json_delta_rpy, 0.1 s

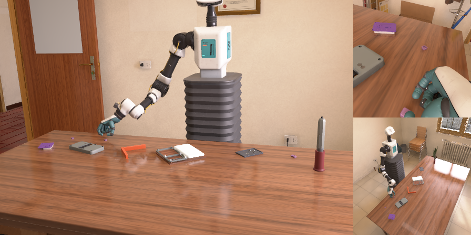R 427 -535 21, 47 0 -88, 1 -100 0, 12, tips 18 28 107, 17 66 108, 6 44 75, -10 40 66, -22 39 59. Base. Camera 2220 583 653, -91 -34 -25, -34 94 -4

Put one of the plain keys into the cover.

{"arm": {"position": {"x": 1.9, "y": 1.2, "z": -2.1}, "rotation": {"roll": 0.0, "pitch": -0.1, "yaw": -2.0}}}
